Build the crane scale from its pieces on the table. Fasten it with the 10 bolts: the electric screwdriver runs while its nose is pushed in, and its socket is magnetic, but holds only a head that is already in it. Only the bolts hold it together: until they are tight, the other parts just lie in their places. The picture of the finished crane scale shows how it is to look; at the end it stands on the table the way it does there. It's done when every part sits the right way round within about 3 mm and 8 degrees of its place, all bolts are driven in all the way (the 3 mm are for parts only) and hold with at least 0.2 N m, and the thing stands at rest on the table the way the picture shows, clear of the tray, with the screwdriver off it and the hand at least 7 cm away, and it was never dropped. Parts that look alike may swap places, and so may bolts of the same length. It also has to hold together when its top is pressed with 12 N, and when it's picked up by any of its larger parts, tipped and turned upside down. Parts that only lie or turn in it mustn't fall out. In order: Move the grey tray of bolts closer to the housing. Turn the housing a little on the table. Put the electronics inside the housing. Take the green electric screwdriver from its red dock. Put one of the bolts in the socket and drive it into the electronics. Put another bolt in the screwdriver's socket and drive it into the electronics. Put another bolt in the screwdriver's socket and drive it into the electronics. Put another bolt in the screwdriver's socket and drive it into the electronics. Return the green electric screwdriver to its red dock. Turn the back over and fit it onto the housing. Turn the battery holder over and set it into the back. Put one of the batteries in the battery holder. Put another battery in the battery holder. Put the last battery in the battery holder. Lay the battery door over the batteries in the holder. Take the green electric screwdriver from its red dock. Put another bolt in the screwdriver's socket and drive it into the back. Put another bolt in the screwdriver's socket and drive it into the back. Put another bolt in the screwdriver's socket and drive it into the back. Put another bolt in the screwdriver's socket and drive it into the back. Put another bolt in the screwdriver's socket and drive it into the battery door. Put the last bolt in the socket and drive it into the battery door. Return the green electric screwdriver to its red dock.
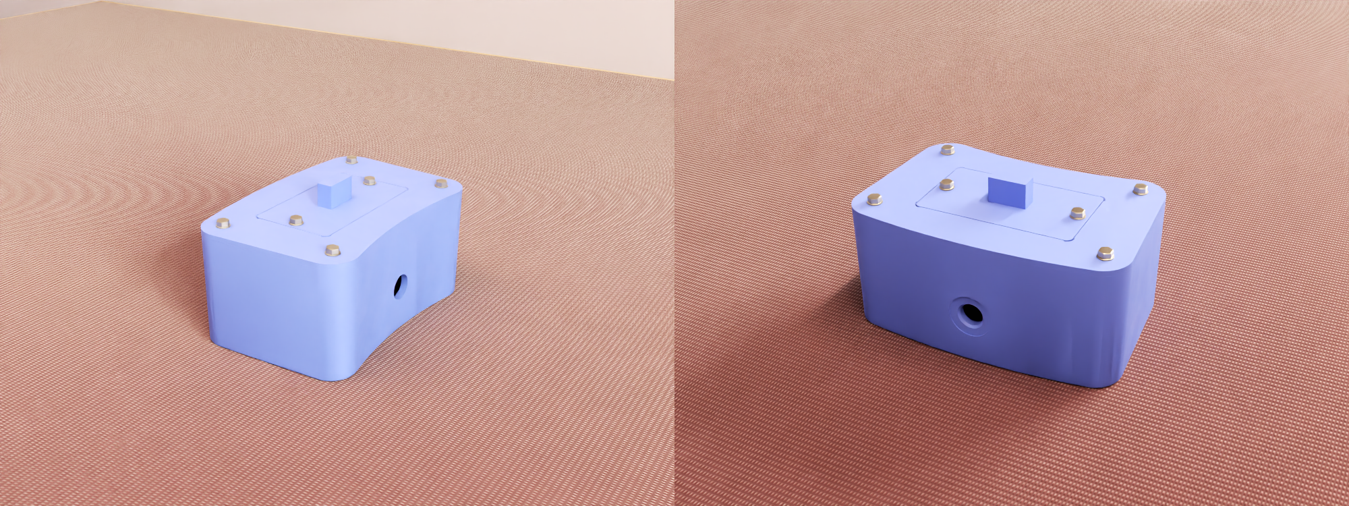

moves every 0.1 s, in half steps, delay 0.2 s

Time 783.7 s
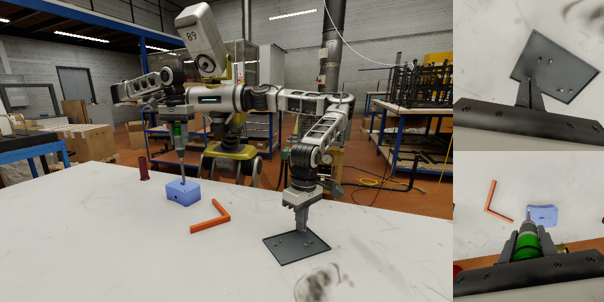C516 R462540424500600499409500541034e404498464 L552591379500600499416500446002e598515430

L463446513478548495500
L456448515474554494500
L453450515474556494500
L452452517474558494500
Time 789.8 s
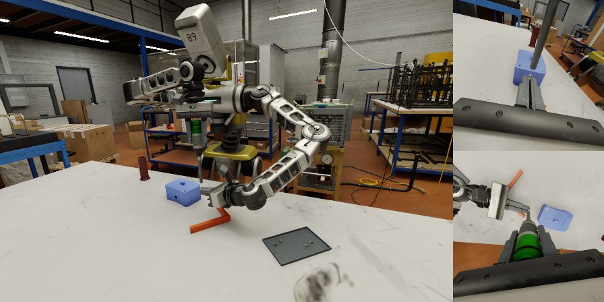C516 R479539419500600498400500506034e418497458 L478581419426521563565499576002e574539419

R500506500 L500498500
hold
hold
hold
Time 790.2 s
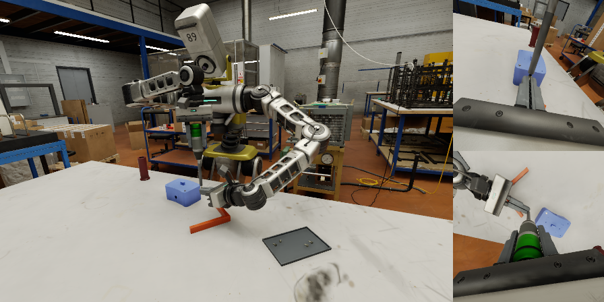C516 R478541419500600498400500497034e418499458 L478581419426521563565499576002e574539419

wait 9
R500500500
R500504500
R502506501500502500500
R502504501500510500500
R502500501500518500500
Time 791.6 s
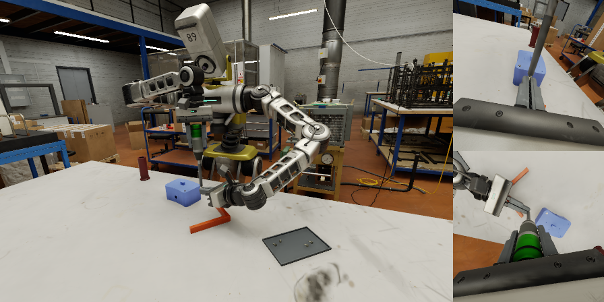C516 R478542419500600498400500497034e418499458 L478581419426521563565499576002e574539419

R500500500500522500500
R500502500500514500500
R500502500500498500500
R500502500500490500500
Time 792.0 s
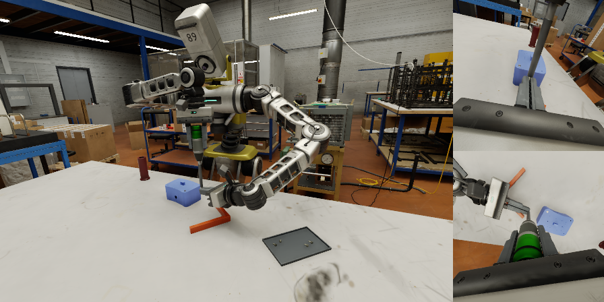C516 R479543419500600498400500510034e418499458 L478581419426521563565499576002e574539419

hold
hold
hold
hold
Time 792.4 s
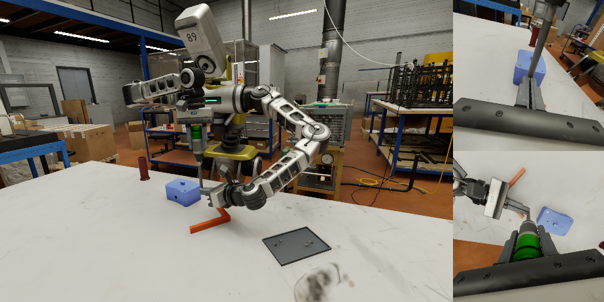C516 R479543419500600498400500506034e418499458 L478581419426521563565499576002e574539419

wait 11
L500500500502500501540
L500500500502500501540
L502502501500500500540
L502502501500500500540
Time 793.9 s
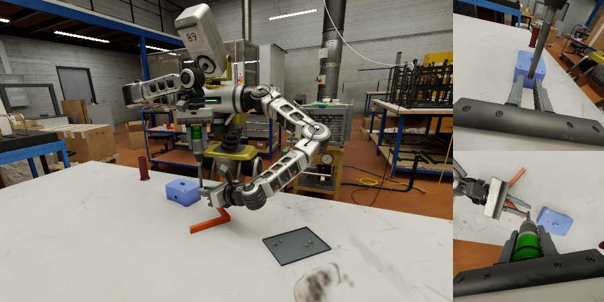C516 R479543419500600498400500506034e418499458 L478581418425521563565499576042e574539419

L500502500500500500540
L500500500
hold
R499494502
